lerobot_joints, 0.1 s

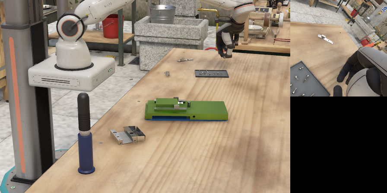R joints -16 56 51 -112 -102 99, 672 300 826, 2 1 -100, -50 86 0, 1, tips 24 50 154, 26 83 157, 9 62 105, -14 57 94, -30 55 84. Torso joints 412. Base. Camera 960 -1852 1415, -28 90 -34, 96 30 0
{"j1.pos": -15.6, "j2.pos": 55.5, "j3.pos": 51.2, "j4.pos": -112.4, "j5.pos": -101.5, "j6.pos": 99.2, "grip.pos": 0, "thumb_x.pos": 24.4, "thumb_y.pos": 50.4, "thumb_z.pos": 154.3, "index_x.pos": 25.8, "index_y.pos": 83.1, "index_z.pos": 156.8, "middle_x.pos": 8.7, "middle_y.pos": 61.6, "middle_z.pos": 105.4, "ring_x.pos": -13.9, "ring_y.pos": 57.1, "ring_z.pos": 93.6, "little_x.pos": -30.2, "little_y.pos": 55.3, "little_z.pos": 84.4, "t1.pos": 411.8, "forward.pos": 0.0, "left.pos": 0.0, "turn_left.pos": 0.0}

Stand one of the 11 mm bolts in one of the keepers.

{"j1.pos": -15.5, "j2.pos": 60.3, "j3.pos": 43.4, "j4.pos": -108.9, "j5.pos": -117.0, "j6.pos": 97.9, "grip.pos": 0, "thumb_x.pos": 24.4, "thumb_y.pos": 50.4, "thumb_z.pos": 154.3, "index_x.pos": 25.4, "index_y.pos": 82.6, "index_z.pos": 157.0, "middle_x.pos": 8.3, "middle_y.pos": 61.8, "middle_z.pos": 105.0, "ring_x.pos": -13.9, "ring_y.pos": 57.1, "ring_z.pos": 93.7, "little_x.pos": -30.2, "little_y.pos": 55.2, "little_z.pos": 84.4, "t1.pos": 411.8, "forward.pos": 0.0, "left.pos": 0.0, "turn_left.pos": 0.0}
